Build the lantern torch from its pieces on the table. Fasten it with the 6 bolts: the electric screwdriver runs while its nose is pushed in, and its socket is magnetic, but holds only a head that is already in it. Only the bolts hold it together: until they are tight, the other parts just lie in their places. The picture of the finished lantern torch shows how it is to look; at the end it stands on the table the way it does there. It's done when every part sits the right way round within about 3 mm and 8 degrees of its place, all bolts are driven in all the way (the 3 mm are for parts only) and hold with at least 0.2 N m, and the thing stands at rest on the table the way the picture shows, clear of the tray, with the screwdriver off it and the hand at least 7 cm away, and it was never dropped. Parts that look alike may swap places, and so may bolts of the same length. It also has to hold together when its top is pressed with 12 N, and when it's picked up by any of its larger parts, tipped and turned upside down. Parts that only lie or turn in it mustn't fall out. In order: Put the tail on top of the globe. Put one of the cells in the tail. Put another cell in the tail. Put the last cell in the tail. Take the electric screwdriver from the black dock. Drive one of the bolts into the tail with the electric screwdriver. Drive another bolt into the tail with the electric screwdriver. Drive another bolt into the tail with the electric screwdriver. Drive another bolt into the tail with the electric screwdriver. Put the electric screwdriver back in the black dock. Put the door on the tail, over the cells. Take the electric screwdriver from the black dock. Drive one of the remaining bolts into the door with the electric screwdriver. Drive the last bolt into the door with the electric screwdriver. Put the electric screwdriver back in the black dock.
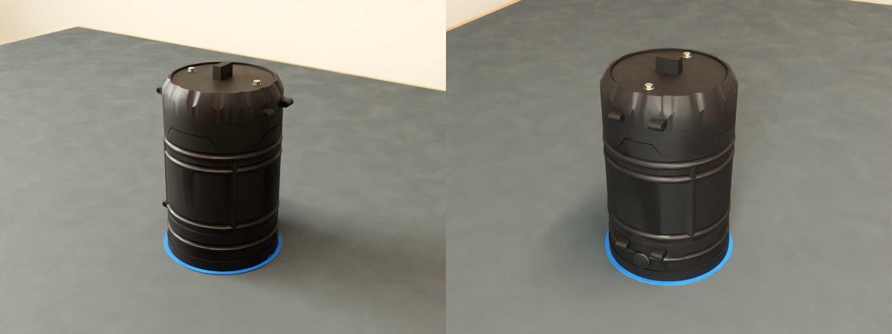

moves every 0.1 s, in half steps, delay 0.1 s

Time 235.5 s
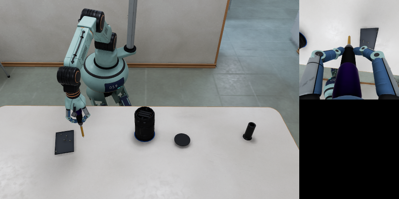C542 R420722466500600501406500534021t500480645i516510645m485510645e432639549

R587460518500484498500t502530482
R585462518502486500500t502530482
R585464516502486500500t502530482
R585466516502486498500t502530482
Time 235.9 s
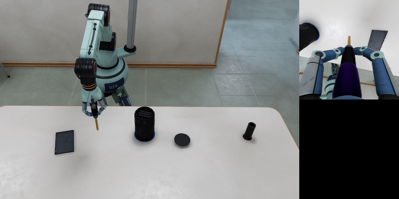C542 R436715469500600501403500524021t500480645i516510645m485510645e440634554

R587464518500486498500t502530481
R587466520500486500500t502530481
R585468520502488500500t502530481
R583470518502488498500t502530481
